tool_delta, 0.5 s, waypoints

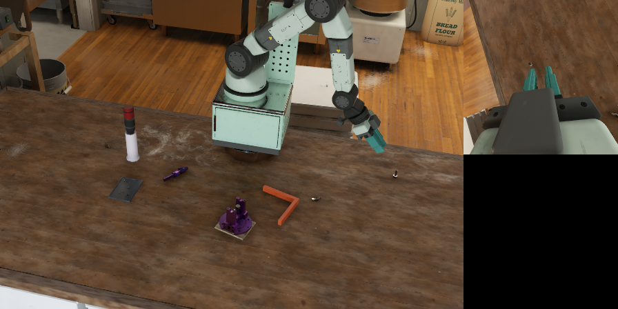R 533 1071 1520, 62 76 -18, -43 13 -89, 20. Camera 1228, 2 59 81, 100 -3 0

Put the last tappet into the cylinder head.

R473451621507519471500
